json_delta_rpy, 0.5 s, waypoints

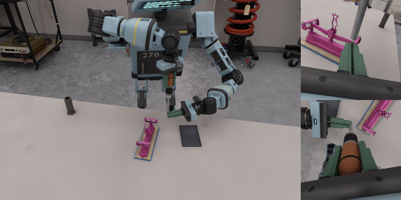R 477 -4 299, 0 1 -100, 46 -89 -1, 30. L 476 8 114, 9 -99 -13, -100 -9 0, 2. Base. Camera 1341 -170 861, -80 7 -60, 9 100 0

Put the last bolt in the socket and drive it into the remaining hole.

{"right": {"position": {"x": 0.2, "y": 0.2, "z": -13.9}, "rotation": {"roll": 0.3, "pitch": -0.2, "yaw": 0.0}, "grip": 0.00}, "left": {"position": {"x": -0.2, "y": 0.1, "z": -0.3}, "rotation": {"roll": 0.1, "pitch": -0.1, "yaw": -0.2}, "grip": 0.00}, "base": {"forward": -0.1, "left": -0.1, "turn_left": 0.0}}
